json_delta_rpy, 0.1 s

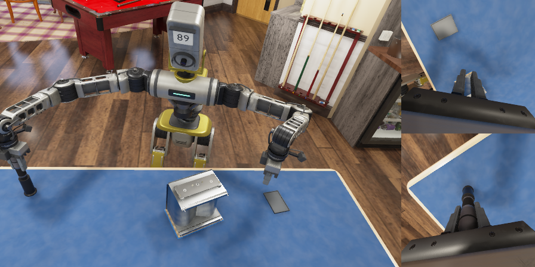R 478 -558 917, 0 1 -100, 4 100 1, 30. L 417 384 1022, 0 0 -100, 98 -20 0, 13. Base. Camera 1120 155 1759, -77 -4 -63, -14 98 11

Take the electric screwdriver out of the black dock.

{"right": {"position": {"x": -0.3, "y": 0.3, "z": 5.5}, "grip": 0.18}}
